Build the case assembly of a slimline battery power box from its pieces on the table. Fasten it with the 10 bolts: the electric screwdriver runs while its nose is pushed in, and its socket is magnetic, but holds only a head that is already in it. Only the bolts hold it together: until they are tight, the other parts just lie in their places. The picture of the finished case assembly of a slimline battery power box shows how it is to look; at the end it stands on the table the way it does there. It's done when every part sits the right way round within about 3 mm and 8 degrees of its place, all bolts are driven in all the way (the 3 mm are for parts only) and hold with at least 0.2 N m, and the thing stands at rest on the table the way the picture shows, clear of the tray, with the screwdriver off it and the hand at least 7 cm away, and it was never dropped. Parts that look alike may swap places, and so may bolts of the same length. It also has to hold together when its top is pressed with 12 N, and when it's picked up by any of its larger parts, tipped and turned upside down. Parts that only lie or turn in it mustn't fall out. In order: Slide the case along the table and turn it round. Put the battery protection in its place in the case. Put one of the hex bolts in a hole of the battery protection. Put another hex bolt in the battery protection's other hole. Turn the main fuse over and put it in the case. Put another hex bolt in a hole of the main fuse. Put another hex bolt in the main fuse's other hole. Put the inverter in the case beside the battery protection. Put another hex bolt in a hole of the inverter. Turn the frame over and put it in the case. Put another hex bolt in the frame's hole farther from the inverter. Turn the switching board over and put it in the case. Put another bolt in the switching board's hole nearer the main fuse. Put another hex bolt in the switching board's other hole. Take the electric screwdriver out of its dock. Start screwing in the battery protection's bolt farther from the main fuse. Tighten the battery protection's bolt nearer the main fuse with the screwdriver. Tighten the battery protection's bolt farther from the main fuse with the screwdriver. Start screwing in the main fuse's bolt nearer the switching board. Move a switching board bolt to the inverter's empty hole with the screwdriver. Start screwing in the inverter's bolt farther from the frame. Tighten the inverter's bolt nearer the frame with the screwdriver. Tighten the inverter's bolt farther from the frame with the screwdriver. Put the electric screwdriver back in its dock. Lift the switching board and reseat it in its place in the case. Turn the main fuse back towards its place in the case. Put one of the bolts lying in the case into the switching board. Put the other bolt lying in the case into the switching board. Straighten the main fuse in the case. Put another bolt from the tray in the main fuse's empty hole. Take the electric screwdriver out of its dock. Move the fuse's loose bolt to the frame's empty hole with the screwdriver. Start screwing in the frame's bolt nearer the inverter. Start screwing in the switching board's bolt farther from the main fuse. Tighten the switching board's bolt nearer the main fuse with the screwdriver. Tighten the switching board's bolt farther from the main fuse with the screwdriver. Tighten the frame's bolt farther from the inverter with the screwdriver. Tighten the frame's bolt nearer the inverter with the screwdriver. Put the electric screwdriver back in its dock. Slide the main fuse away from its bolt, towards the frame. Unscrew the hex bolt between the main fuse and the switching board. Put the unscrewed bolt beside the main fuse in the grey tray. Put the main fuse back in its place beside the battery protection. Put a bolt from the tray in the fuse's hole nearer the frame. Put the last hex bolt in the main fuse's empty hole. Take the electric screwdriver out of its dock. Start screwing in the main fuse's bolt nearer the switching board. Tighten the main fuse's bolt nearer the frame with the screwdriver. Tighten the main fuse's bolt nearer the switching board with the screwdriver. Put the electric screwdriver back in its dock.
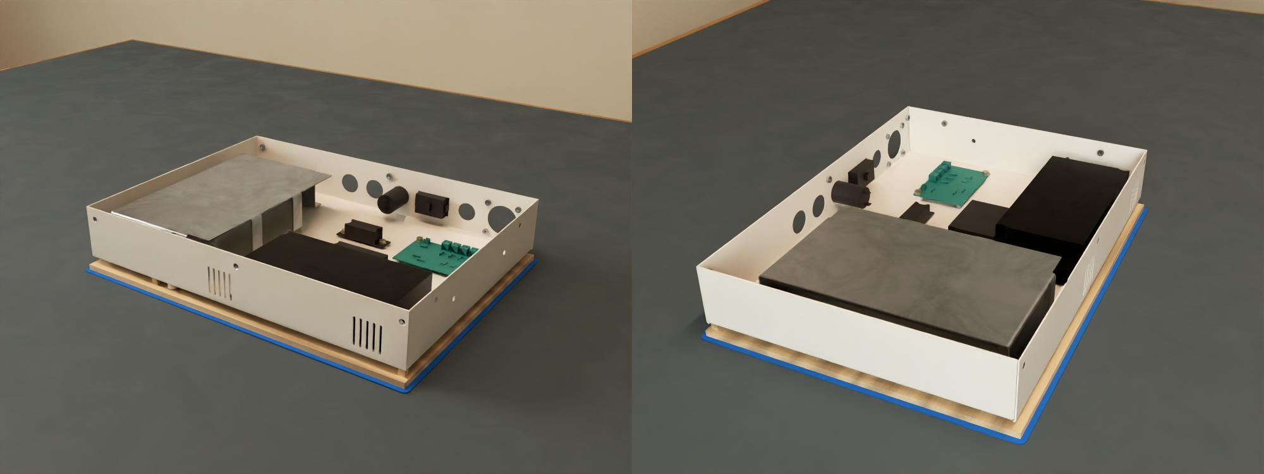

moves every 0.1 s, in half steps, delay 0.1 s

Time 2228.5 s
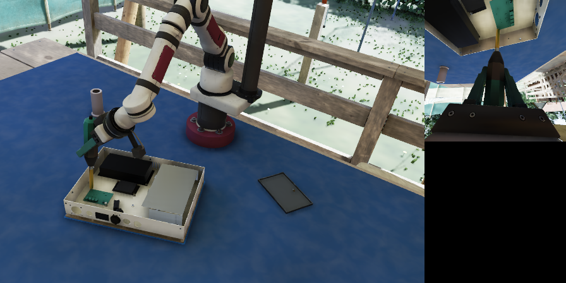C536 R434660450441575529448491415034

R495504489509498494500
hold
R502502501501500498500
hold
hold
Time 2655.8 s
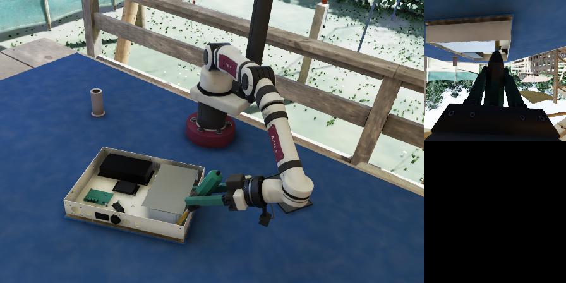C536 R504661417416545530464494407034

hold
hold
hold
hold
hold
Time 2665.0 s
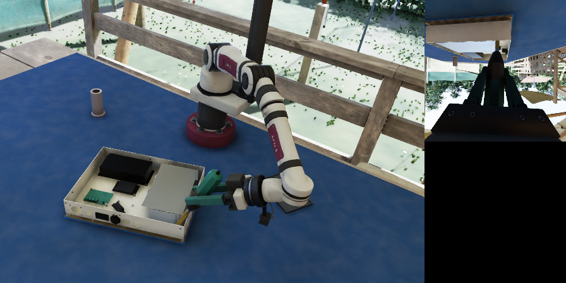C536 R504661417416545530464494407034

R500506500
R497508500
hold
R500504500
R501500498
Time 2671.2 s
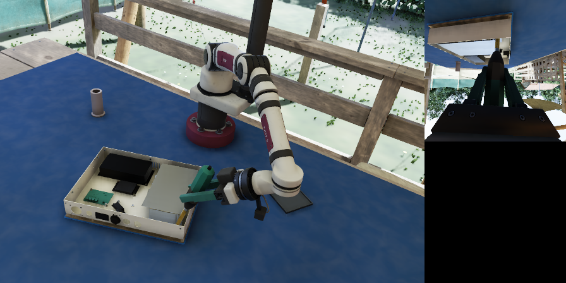C536 R501661418422554532459494409034

R490498503497506490500
R493498503496504492500
R496498502498502496500
hold
hold
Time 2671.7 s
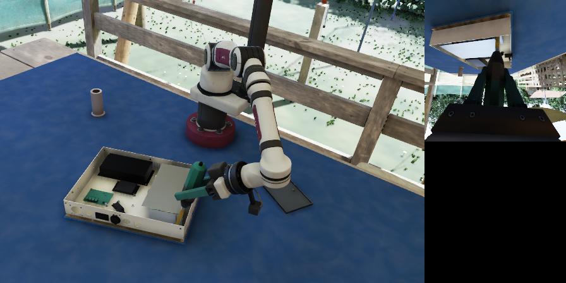C536 R498660419428561533455495411034

hold
hold
hold
hold
hold
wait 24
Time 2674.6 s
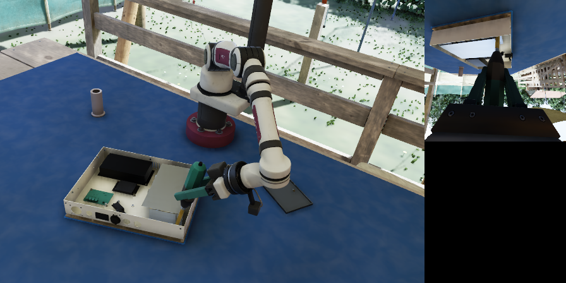C536 R498660419428561533454495411034

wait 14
R500500500
R497500500
R494500501500502497500
R493500503498504496500
R493500503496504495500
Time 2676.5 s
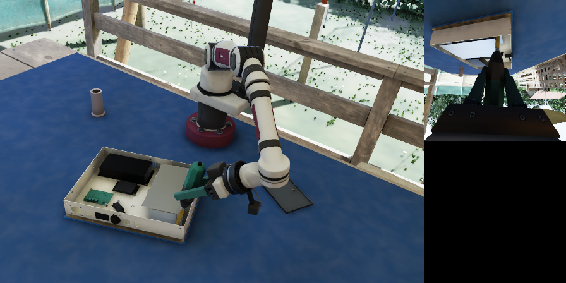C536 R498660419430563534454496411034

R493500503497502493500
R494500501
hold
hold
hold
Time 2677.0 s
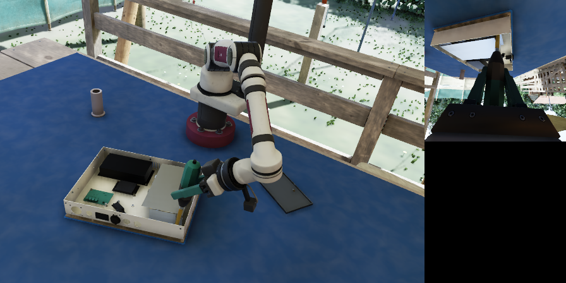C536 R497660420433566534452496412034

hold
hold
hold
hold
hold
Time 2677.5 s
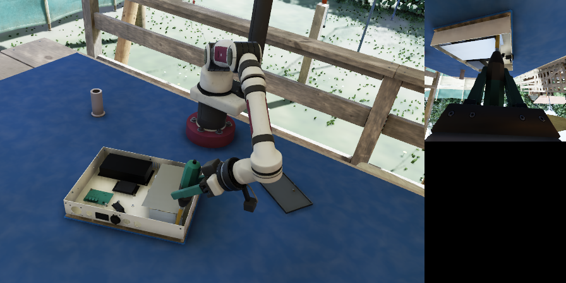C536 R497660420433566534452496412034

hold
hold
hold
hold
hold
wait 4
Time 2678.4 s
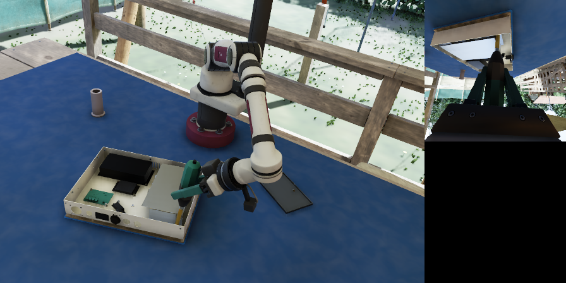C536 R497660420433566534452496412034

hold
hold
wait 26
R502500501
R503498500
R503496500
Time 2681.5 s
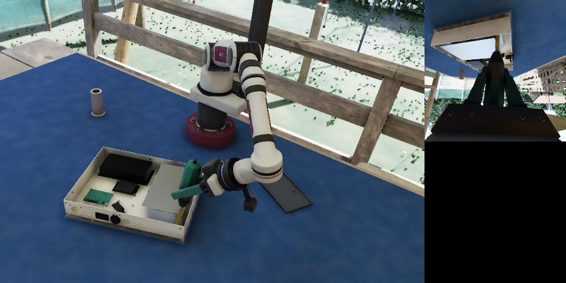C536 R497660420433566534452496412034

R501492498
R501490498
R500490497500502500500
R493490500497506493500
R482490501497508488500
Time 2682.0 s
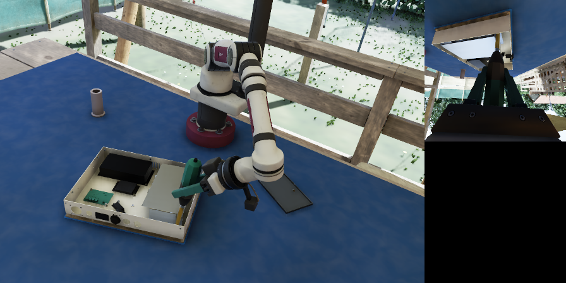C536 R497659419434566535451496413034

R476492502495508484500
R476492502495508484500
R486494502497506490500
R494496501
hold
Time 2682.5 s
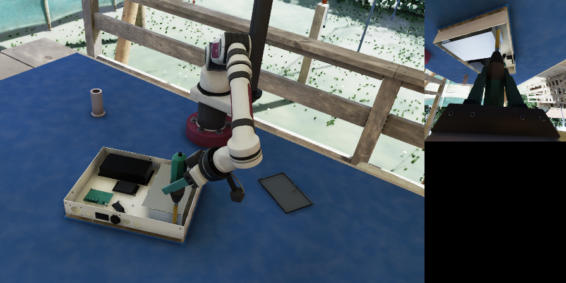C536 R492657420444575536445499417034

hold
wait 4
R496496499
R483492500
R474488501
R473490503
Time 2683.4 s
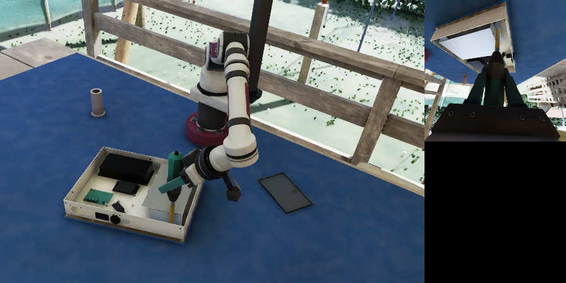C536 R489657420444575536445499417034

R476492502500498500500
hold
hold
hold
hold
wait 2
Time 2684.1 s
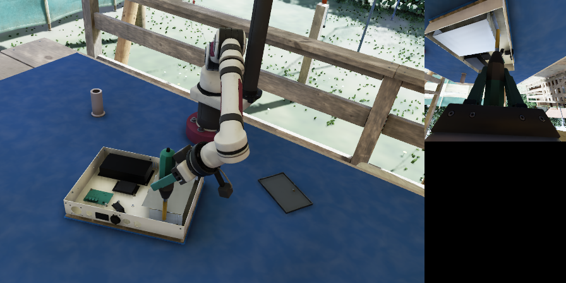C536 R485655421444575536446499416034

hold
R500498500
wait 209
R507500500
R520502500
R528502498
R534502497
R534504497
R534504497
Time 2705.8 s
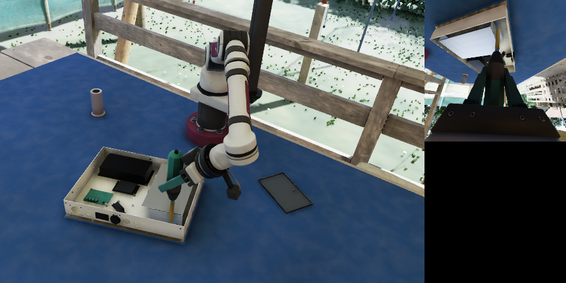C536 R491656420444575536446499416034

R527508497
R513518499
R503520500
R500516500
R502508501
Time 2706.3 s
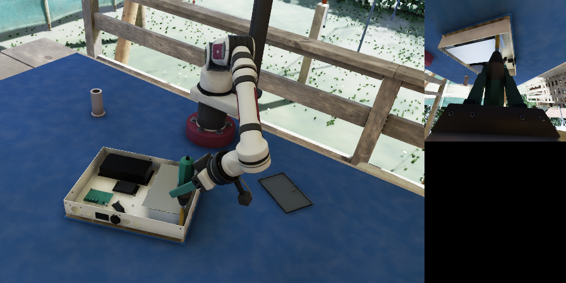C536 R496660420444575536446499416034

hold
R500498500
hold
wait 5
R499500502
hold
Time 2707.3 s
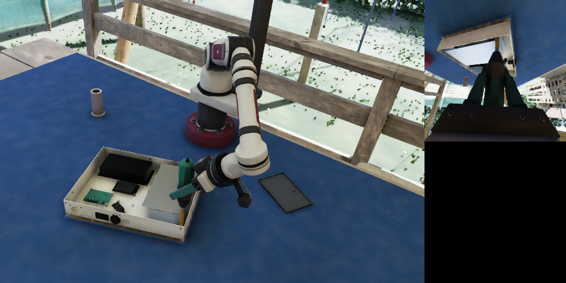C536 R496661420444575536446499416034

R499498502
R499498502
hold
R499498502
R497498500
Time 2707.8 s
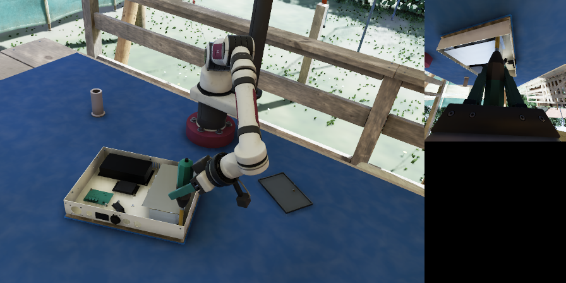C536 R495662420444575535446499416034

hold
hold
R499496502
hold
hold
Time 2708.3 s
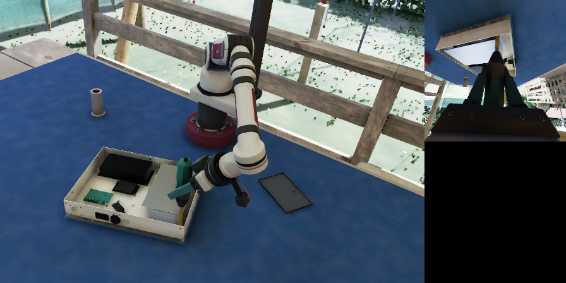C536 R495661421444575535446499416034

R499498502503500500500
hold
hold
hold
hold
